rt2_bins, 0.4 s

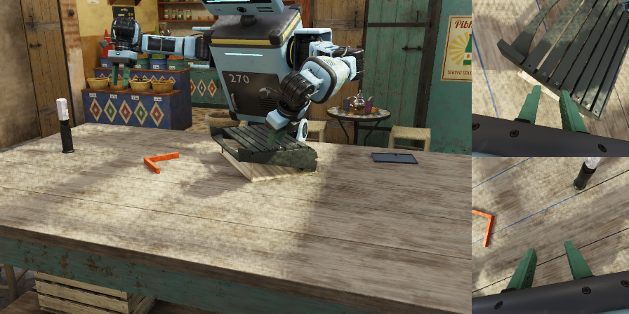R 485 -371 254, 26 0 -97, 0 -100 0, 44. L 555 333 140, -33 -44 -83, -92 33 20, 30. Base. Camera 1678 863 498, -81 -49 -32, -51 86 -1

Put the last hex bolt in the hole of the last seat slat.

0 128 128 128 128 128 128 152 118 138 127 143 148 178 185 128 128 128
